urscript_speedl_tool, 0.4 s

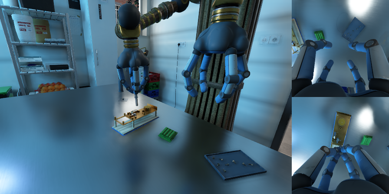R -47 159 586, 5 99 14, 25 12 -96, 4, tips 0 -10 178, 13 0 178, 0 14 179, -11 1 178. L 196 107 382, 0 100 0, 100 0 0, 80, tips 0 50 179, 50 0 179, 0 -50 179, -50 0 179. Base. Camera 345, 0 32 95, 100 -1 0

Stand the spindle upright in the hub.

speedl(in_tool([-0.019, 0.009, 0.012, 0.28, -0.09, 0.60]), a=5) # right
rq_move(255) # right
set_thumb([0.000, 0.000, 0.000]) # right
set_index([0.000, 0.000, 0.000]) # right
set_middle([0.000, 0.000, 0.000]) # right
set_ring([0.000, 0.000, 0.000]) # right
speedl(in_tool([0.000, 0.000, 0.000, 0.00, 0.00, 0.00]), a=5) # left
rq_move(151) # left
set_thumb([0.000, 0.000, 0.000]) # left
set_index([0.000, 0.000, 0.000]) # left
set_middle([0.000, 0.000, 0.000]) # left
set_ring([0.000, 0.000, 0.000]) # left
set_base([0.000, 0.000, 0.000])
